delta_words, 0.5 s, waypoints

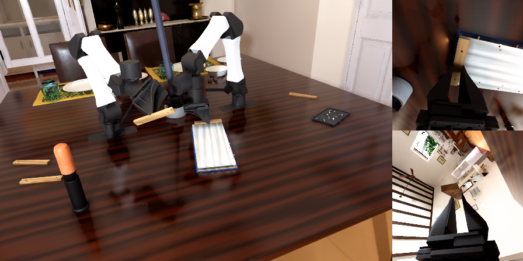R -151 328 746, 60 1 -80, 44 83 34, 18. L 13 505 1060, 0 100 0, 7 0 -100, 18. Camera 542, -3 46 89, 100 7 0

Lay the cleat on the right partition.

R right 0 close 10 L right 1 down 4 near 1 tipaway 0 close 10
